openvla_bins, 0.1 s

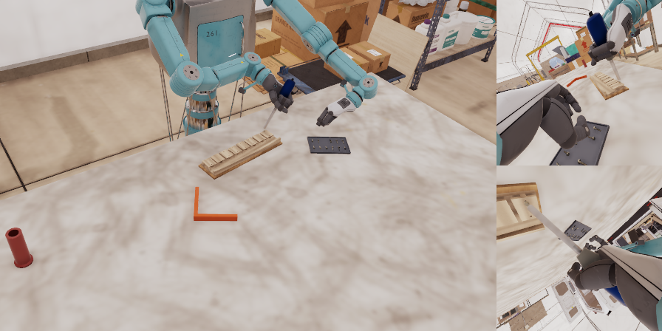R 134 -201 1661, 24 68 -70, 84 22 50, 0, tips 37 64 102, 20 34 73, 5 33 72. L 264 -142 1749, -52 69 50, 57 -15 80, 2, tips 18 -34 106, 19 -59 108, 6 -44 74. Base. Camera 1060, 6 -77 -64

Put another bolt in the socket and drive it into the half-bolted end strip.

122 127 125 132 135 120 0 128 128 128 128 128 128 128 128 128 129 132 129 126 147 123 5 128 128 128 128 128 128 128 128 128 128 128 128
